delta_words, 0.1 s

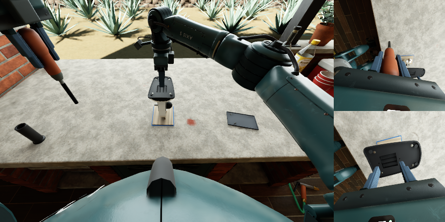R -19 298 459, 0 100 1, 2 -1 100, 54. L -301 140 308, 0 100 0, 32 0 95, 34. Base. Camera 535, 0 73 68, 100 0 0

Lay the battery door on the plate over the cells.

R right 1 up 1 tipaway 0 L right 1 up 1 tipaway 0 close 34 B499485506
